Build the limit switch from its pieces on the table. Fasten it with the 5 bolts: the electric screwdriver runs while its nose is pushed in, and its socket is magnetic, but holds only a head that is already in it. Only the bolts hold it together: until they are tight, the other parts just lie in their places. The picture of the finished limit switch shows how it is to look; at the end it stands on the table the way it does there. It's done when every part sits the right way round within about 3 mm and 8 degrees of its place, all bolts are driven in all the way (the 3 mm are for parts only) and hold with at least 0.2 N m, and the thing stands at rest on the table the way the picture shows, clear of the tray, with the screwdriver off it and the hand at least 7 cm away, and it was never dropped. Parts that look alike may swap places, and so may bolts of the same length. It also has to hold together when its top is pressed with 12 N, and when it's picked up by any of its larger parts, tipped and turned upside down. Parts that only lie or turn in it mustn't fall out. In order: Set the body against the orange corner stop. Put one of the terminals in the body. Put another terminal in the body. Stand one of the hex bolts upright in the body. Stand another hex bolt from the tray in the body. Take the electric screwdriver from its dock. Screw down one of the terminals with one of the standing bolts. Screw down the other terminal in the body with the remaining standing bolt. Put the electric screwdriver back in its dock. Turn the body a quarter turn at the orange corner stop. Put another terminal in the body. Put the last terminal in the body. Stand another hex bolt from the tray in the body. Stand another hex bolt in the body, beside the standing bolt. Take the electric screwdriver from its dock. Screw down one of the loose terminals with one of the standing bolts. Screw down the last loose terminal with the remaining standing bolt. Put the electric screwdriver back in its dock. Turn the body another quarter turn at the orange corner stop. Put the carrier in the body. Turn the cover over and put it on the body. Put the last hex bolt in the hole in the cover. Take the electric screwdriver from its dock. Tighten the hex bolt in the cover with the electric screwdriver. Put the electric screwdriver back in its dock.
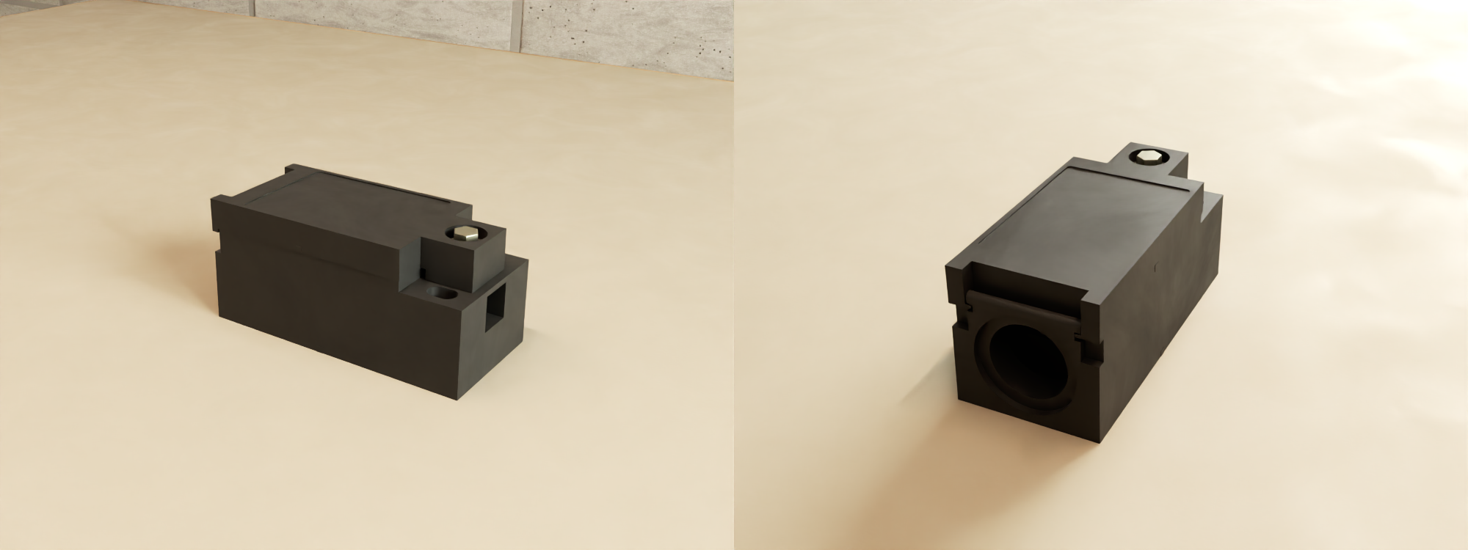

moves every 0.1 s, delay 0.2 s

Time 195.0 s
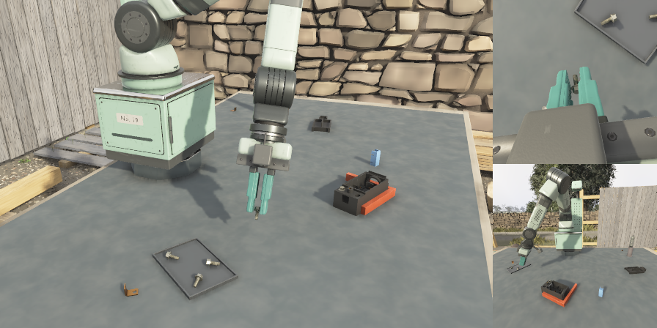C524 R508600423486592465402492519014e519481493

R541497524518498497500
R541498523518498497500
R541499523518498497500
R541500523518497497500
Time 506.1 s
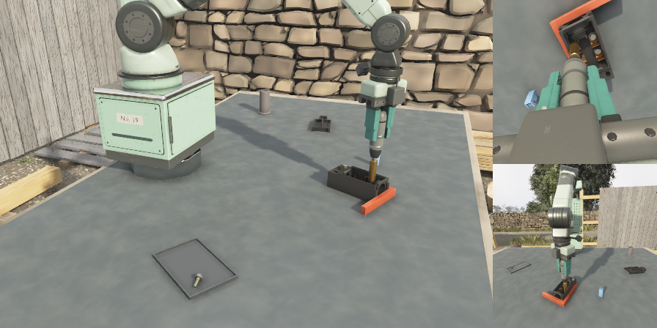C524 R577585479499600500413499451031e519475505

hold
hold
hold
hold
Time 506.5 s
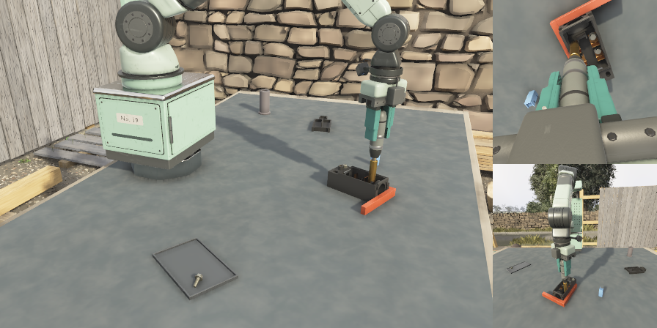C524 R577585479499600500413499451031e519475504

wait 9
R501507502501500498500
R503504502501500497500
R503500502
R503497501
R503497501
hold
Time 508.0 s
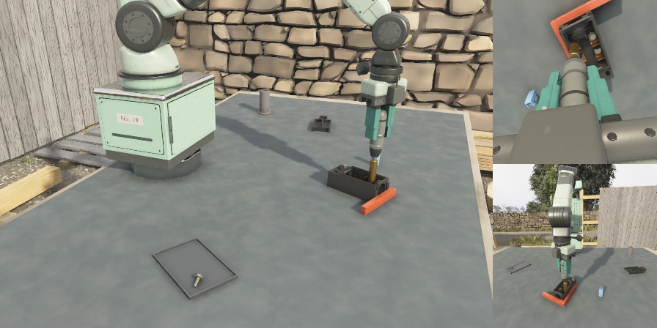C524 R577584480499600500413499451031e518475504

hold
hold
hold
hold
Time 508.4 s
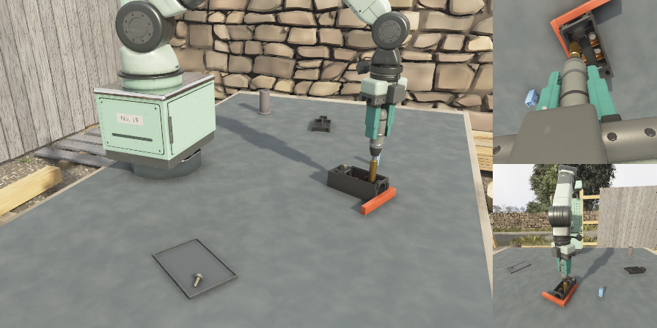C524 R577584480499600500413499451031e518474504

R504499501
hold
R505499501
R504497501
R504495501
R504493501
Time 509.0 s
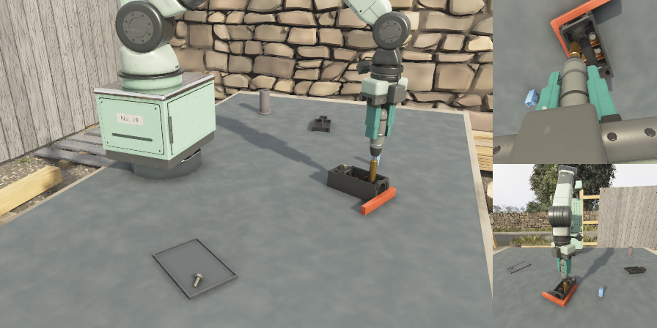C524 R577584480498600500413498451031e519475504

R502492500501500496500
R498492499
R496493499
hold
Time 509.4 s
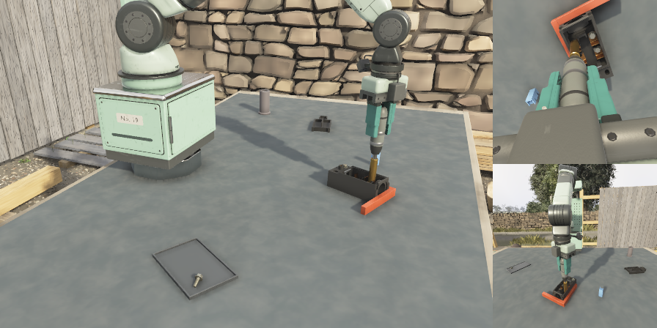C524 R577582479499600500413499451031e518474504

R499499500
hold
hold
R500499500
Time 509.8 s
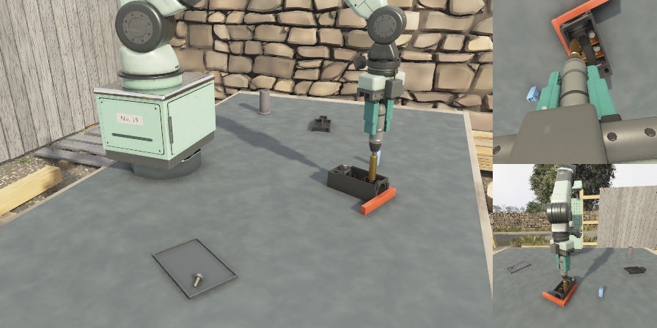C524 R576581479502600500413502451031e516471503

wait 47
R500497500
R500492500
R499486501
R497481503
R492479508
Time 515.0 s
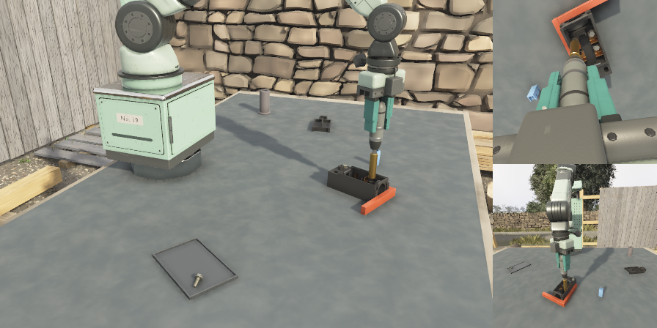C524 R576579479502600500413502451031e515470503

R484481517501500501500
R478487523501500502500
R477496524
R482504518500500501500
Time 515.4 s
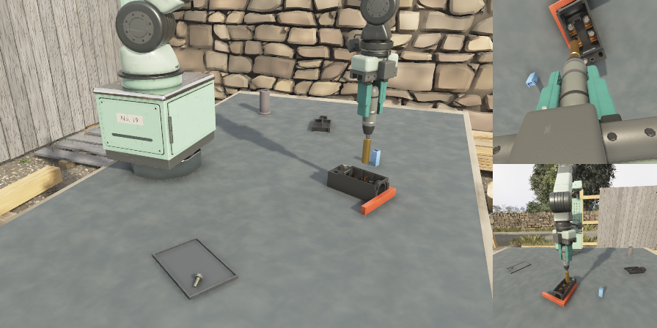C524 R571571485501600501413502451031e510464506

R490510510
R497510503
R500507500
R500501500
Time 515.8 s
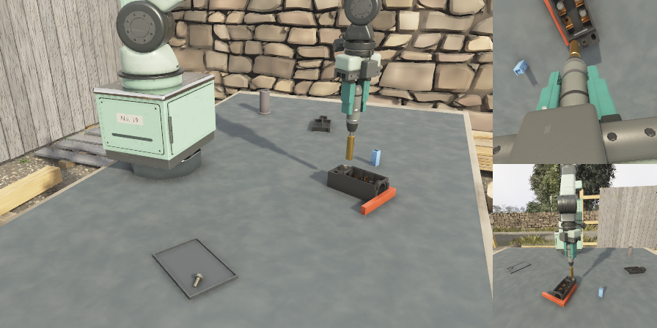C524 R565573491500600501413501451031e507460510

R500499500
hold
hold
hold
hold
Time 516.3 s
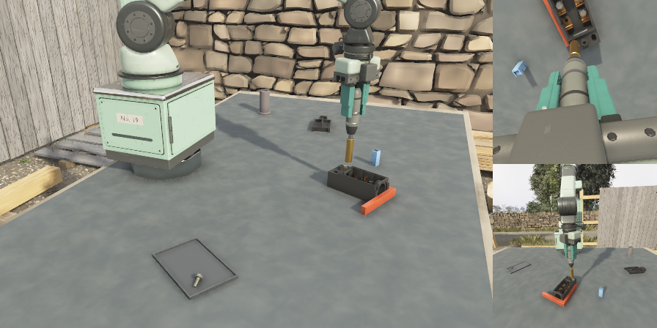C524 R565574491500600501413501451031e508460510

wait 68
R499500501
R497501504
R496503505
R497504504
R498505503
R499505502
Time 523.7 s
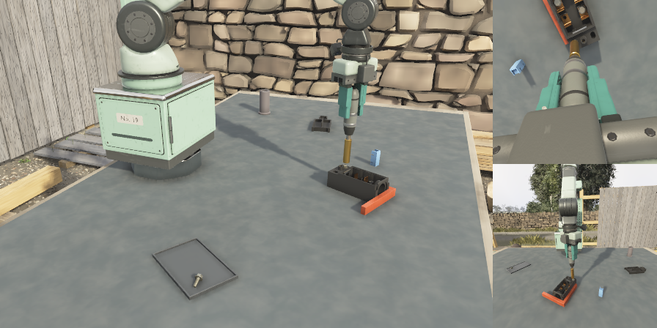C524 R564575492500600501413501451031e508460511

R500505500
R500505500
R500505500
R499506500
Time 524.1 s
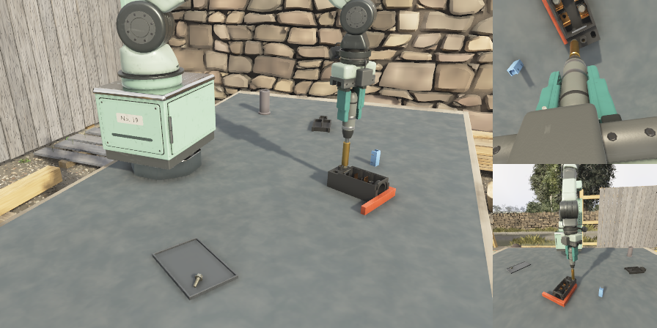C524 R563577493500600501413501451031e508461511

R499506500
hold
hold
hold
